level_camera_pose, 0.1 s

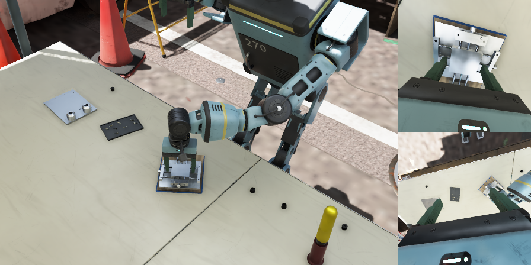R -72 689 1341, 0 100 0, 75 0 -66, 110. L -60 1098 1039, 0 100 0, -100 0 6, 78. Base. Camera 1136, 0 67 74, 100 0 0
R482672585500600500575500434110 L485774510500600500400500506078 B500500500

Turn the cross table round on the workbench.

L485774510500600501400500506038
